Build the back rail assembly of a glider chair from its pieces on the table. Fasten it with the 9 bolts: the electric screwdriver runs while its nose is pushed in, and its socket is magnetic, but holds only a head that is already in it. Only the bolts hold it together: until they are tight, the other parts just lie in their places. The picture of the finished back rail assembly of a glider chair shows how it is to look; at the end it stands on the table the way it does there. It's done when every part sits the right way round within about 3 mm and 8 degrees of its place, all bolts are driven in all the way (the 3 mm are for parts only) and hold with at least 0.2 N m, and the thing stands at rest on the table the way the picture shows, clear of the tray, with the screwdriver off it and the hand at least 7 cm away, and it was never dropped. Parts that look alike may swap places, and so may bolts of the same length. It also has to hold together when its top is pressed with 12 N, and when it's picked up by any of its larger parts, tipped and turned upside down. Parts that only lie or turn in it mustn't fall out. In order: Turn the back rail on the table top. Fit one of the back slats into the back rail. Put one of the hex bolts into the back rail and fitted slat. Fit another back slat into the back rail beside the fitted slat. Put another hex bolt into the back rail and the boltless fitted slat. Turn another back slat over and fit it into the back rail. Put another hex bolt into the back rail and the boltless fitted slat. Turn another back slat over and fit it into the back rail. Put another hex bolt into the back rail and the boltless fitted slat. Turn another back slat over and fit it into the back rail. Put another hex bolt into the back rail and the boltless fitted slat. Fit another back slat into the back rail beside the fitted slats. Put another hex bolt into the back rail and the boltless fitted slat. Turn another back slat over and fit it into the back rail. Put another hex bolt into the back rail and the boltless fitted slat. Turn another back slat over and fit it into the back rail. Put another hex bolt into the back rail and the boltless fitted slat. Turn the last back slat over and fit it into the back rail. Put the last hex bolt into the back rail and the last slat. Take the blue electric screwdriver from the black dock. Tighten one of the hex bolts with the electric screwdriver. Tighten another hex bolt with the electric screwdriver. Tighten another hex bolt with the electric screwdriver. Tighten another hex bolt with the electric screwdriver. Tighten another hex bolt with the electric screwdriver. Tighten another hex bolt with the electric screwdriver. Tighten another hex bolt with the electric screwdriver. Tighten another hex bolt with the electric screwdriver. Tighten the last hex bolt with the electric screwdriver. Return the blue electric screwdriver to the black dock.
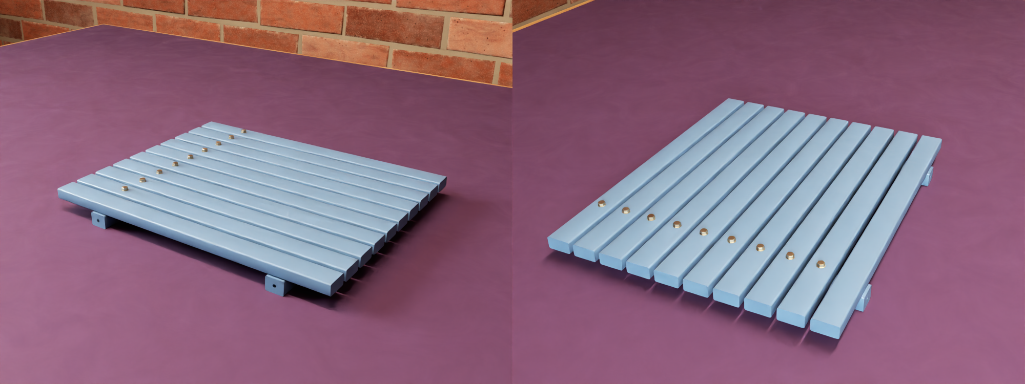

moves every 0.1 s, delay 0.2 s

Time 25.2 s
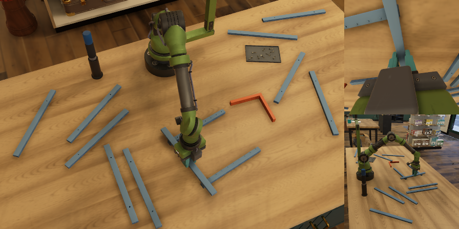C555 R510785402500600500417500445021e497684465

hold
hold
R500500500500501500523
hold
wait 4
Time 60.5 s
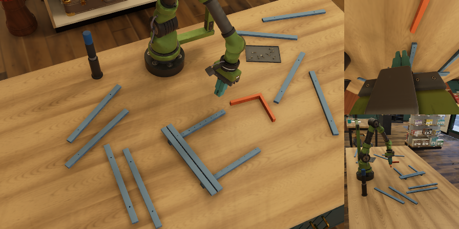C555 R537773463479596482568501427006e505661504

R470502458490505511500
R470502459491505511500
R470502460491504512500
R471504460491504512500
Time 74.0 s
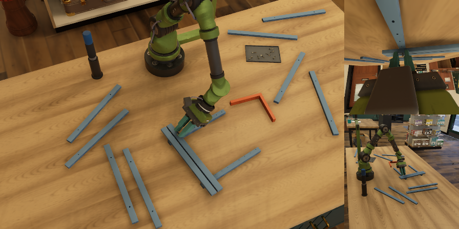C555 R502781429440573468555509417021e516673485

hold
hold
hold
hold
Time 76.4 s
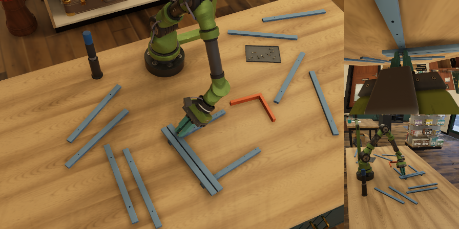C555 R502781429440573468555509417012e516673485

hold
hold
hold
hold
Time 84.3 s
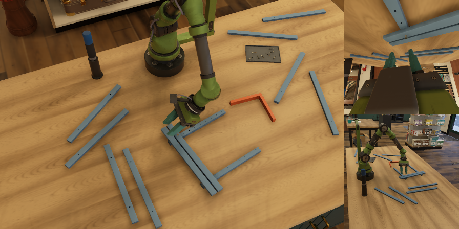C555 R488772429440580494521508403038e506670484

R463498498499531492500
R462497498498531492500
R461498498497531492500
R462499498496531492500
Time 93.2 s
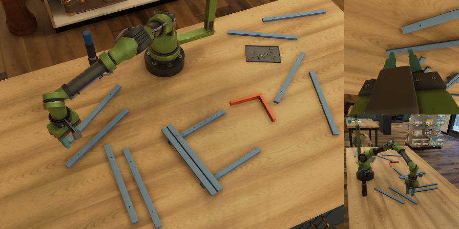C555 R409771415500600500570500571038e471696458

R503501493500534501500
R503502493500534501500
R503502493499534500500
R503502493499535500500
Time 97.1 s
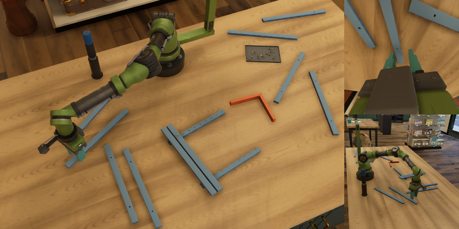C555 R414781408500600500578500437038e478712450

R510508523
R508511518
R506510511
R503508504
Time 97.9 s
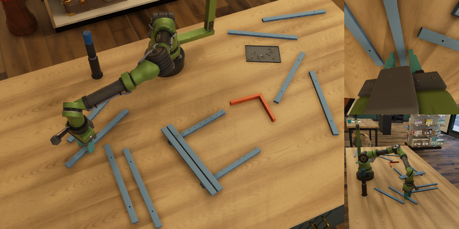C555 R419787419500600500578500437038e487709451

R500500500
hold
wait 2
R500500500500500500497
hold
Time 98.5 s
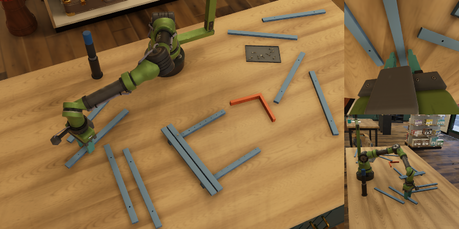C555 R419787419500600500578500437035e487709451

R500500500500500500497
hold
R500500500500500500497
hold
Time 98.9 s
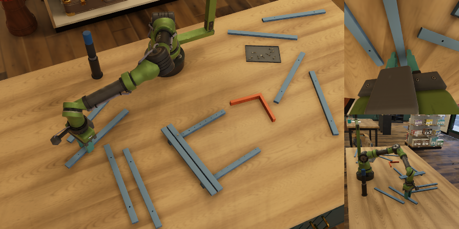C555 R419787419500600500578500437029e487709451

R500500500500500500497
hold
R500500500500500500497
hold
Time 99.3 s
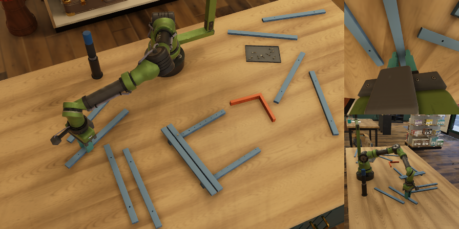C555 R419787419500600500578500437023e487709451

R500500500500500500497
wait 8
R500499500
R500496500
R500490499
R501482500
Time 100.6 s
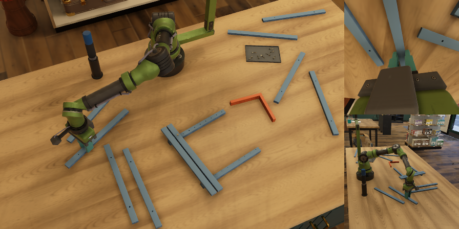C555 R419786419500600500578500437021e487709451

R501477501500499500500
R503475501500496500500
R507475501500491499500
R512480501500484499500
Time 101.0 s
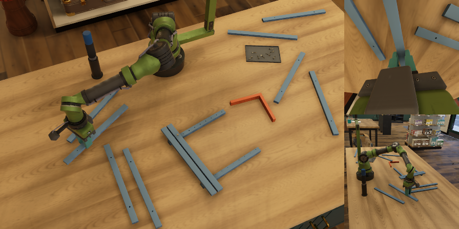C555 R419777419500600499579500439021e488703453

R517487500499476498500
R521492499499470498500
R524495500500467498500
R526497501500466497500
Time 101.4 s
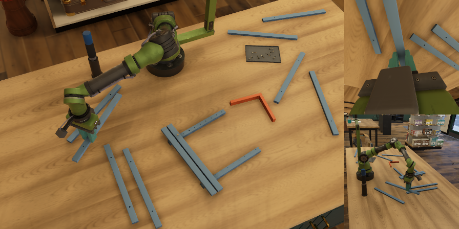C555 R427770419502600499595498470021e491694457

R525498501500466497500
R525498501501465497500e507488510
R525498501501465497500
R525498501501466497500
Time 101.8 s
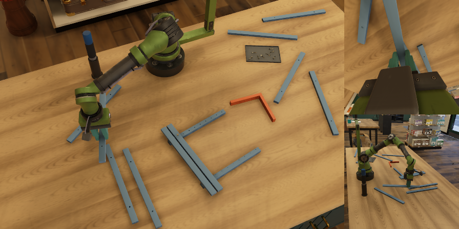C555 R438769419506600501597494523021e494687462

R525498501501466498500
R525499502502465498500
R526499502502465498500
R526499501502466498500
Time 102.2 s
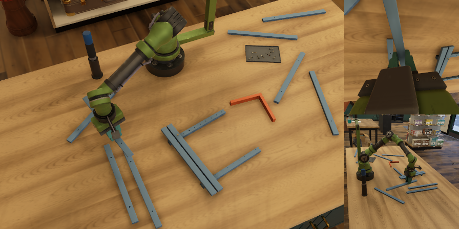C555 R449769420507600507571490570021e496682467

R525499501503466499500
R525500501503466499500
R525500501503466499500
R525500501503466499500
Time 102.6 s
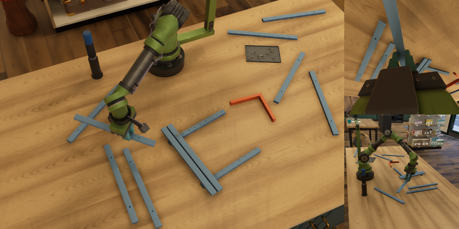C555 R461769420504599513525486596021e499679471

R525500501502466500500
R525500501502466500500
R525500501503466501500
R524500501502466501500
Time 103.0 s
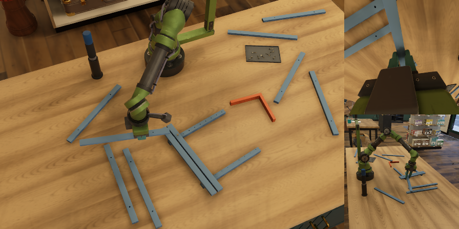C555 R472769421496598517472483594021e502676474

R524500501502466501500
R525500500502466502500
R526501500502465502500
R525500501502465502500
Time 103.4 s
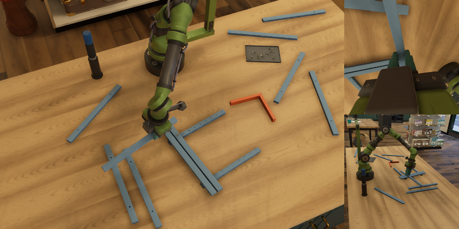C555 R483769421485598515428479566021e506674479

R525500501501466502500
R525501500501466502500
R525502501500466502500
R525503501500466502500
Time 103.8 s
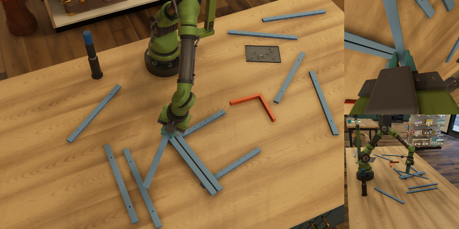C555 R494769421476597506405475519021e509671484

R524503501500467503500
R523504501499468503500
R522506500499471502500
R516509500499478501500
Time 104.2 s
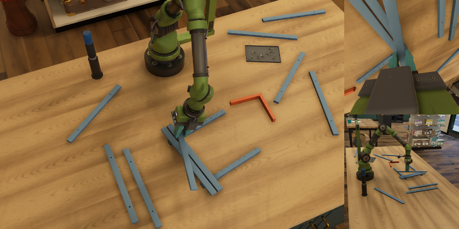C555 R505771422472596491409471470021e511669489

R511510501500485500500
R505509501500493500500
R501507501500498500500
hold
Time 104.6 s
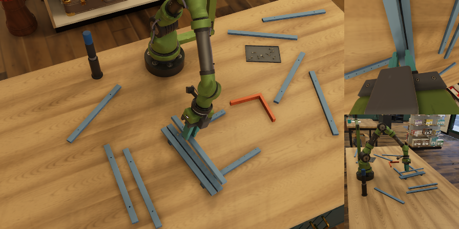C555 R510775422474595484420470448021e512669489

hold
R500500500499500500500
hold
R500500500500500500500
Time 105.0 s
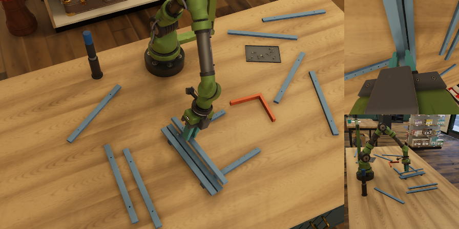C555 R510776422474595484420470448021e512670489

hold
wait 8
R501501500
R502505501
R503508502
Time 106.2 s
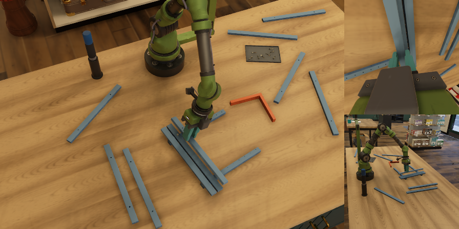C555 R510776422474595484420470448021e512670488

R503510502
R503510501
R502508501
R501505500
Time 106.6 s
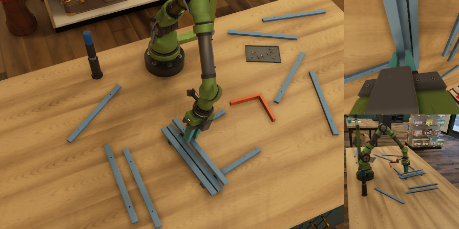C555 R512780423474595484420470448021e514671487

R501503500
hold
R500501500
R500501500
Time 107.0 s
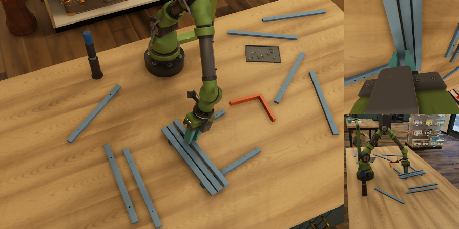C555 R512782423474595484420470448021e515672486

R500501500
R500502499500500500507
hold
R500500500
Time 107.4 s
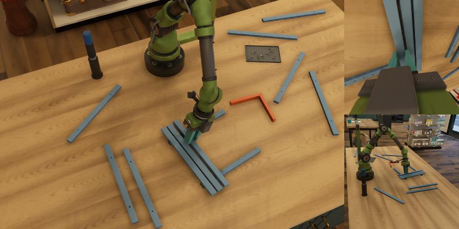C555 R512783423474595484420470448021e515672486

hold
hold
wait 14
R500498500
R500494501500500500483
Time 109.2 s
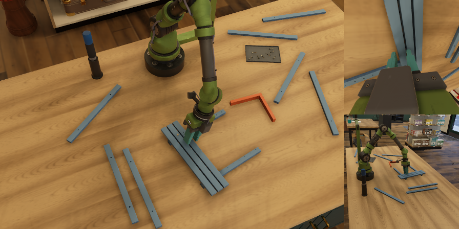C555 R512783423474595484420470448028e515672486

R502489504500497500500
R506486509499493499500
R513485517498487497500
R520486526498480495500
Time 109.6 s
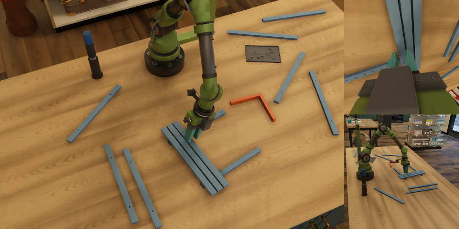C555 R513778425476595482423470444011e513669490

R525490533498474493500
R527495538499470492500
R528497540500469492500
R529498541500468492500
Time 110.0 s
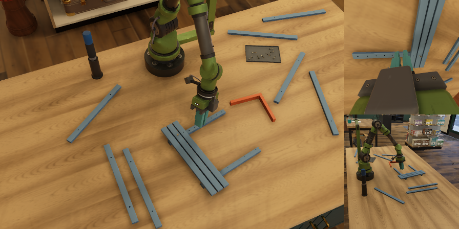C555 R524774439494596473446474420011e504662502

R530499542501468492500
R531499542503468492500
R531498542504467492500
R531498542504467492500
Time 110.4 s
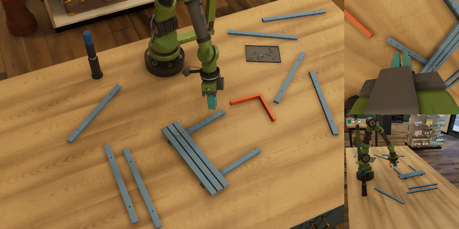C555 R537773458518596478488479403011e497658511

R531499541505467492500
R531500541507466493500
R531500541508466494500
R531500541508467494500
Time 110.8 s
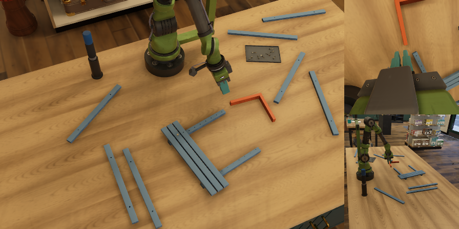C555 R550773476535594498536485408011e496658511

R531501541509467495500
R530502541509466497500
R530501541509466498500
R530500541509467498500
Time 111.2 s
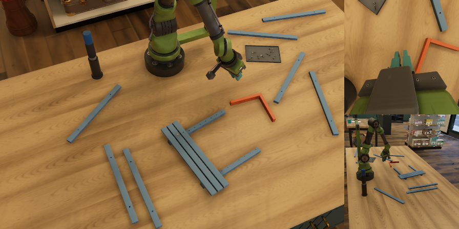C555 R563773495534590528577491437011e501661501

R529501542509467500500
R528503542509467501500
R527504540508468501500
R526504537507470502500
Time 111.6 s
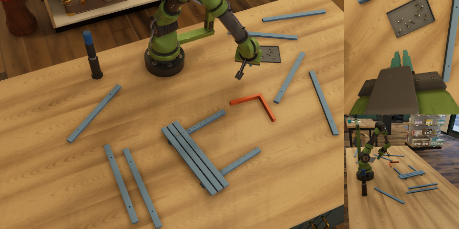C555 R576774513512584553598497483011e515670490

R523506532506475502500
R519509525505481502500
R512509516503487501500
R506508508501494500500
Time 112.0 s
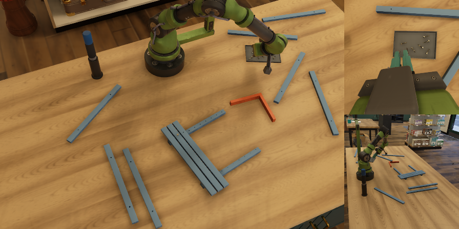C555 R587777528486578561597500522011e533684486

R502505503500498500500
R501502500500500500500
hold
hold
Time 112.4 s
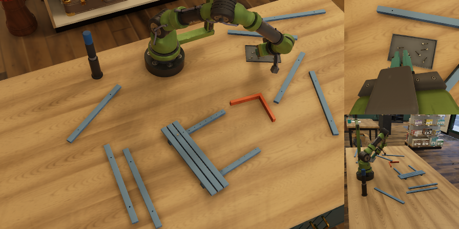C555 R588779530482578560596500528011e537687486

hold
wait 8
R500504500
R500508500
R500511500
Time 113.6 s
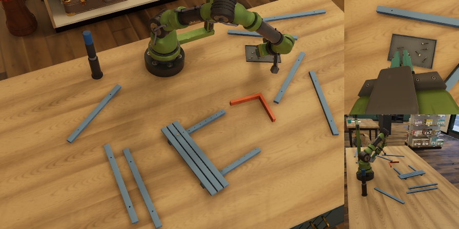C555 R588780530483578560596500528011e537688486

R500513500
R500512501
R500508501
R500504500
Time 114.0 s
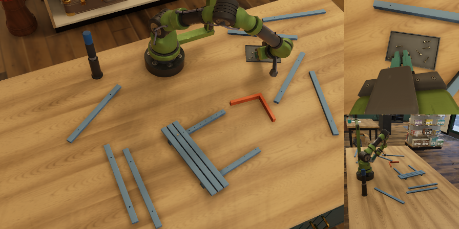C555 R588785530483578560596500528011e539691485

R500502500
R500503500
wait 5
R500502500
hold
hold
R500502500500499500496
hold
hold
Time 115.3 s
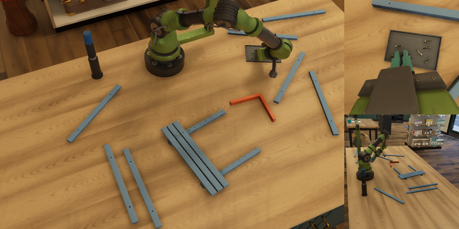C555 R588786530482578561596500528011e540691485

hold
hold
hold
hold
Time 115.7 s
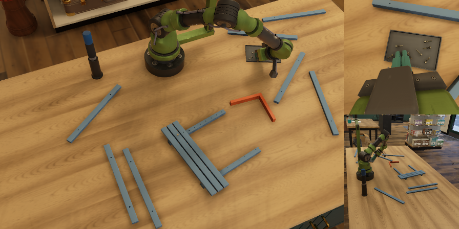C555 R588786530482577561596500529006e540691485

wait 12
R500498500
R499494500
R498487498499501500500
R497481495498502499500
R493480489495504498500
R487481481492507498500
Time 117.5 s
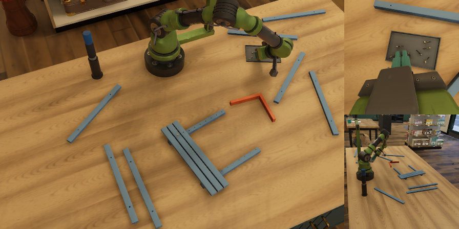C555 R588782529483578560596500528006e537687486

R479485472489510498500e469467513
R474490464487513498500
R472494461485514499500
R471497461484514500500
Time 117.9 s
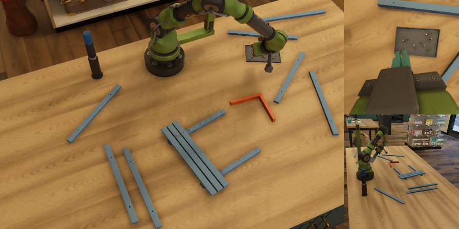C555 R580774519493586550599499515006e523673491

R469499461484514500500
R468500460483514501500
R469500459483514502500
R471499459484514503500
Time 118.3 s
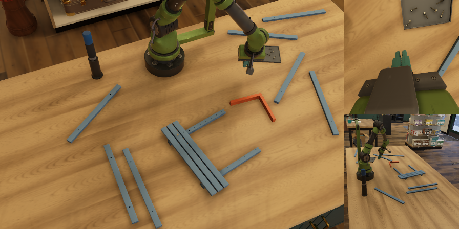C555 R567773501502596528600499493006e510664501

R471500460484514504500
R471500460484514505500
R470500459484514506500
R469501459484514507500
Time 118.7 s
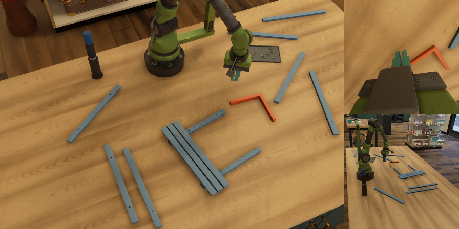C555 R554773483501600503596499471006e504660507

R469501460485515508500
R471501459485515508500
R471501458485514509500
R470501459486514510500
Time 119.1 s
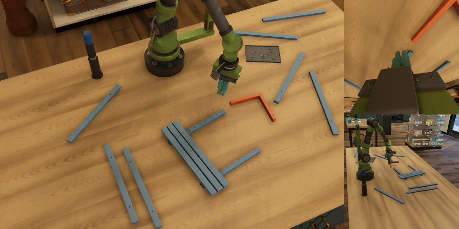C555 R540773465489598481587500450006e504660507

R471502459487515511500
R472502458487514512500
R471503457488514512500
R472505459489514512500
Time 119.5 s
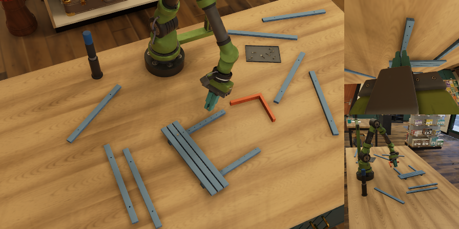C555 R527774447469589467573500432006e510664501

R476507465490512512500
R481507472492509510500
R488506482495506506500
R493504491498503503500
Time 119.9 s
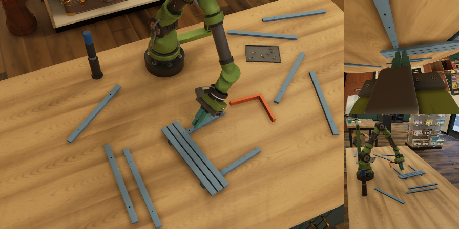C555 R515776431447576462559500419006e520672491

R497502496499501502500
hold
hold
hold
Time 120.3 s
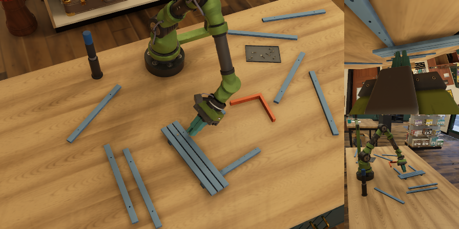C555 R512778427442572462555500416006e522674489

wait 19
R499501502
R496501504502500500500
R493501507503500500500
R490501510504500501500
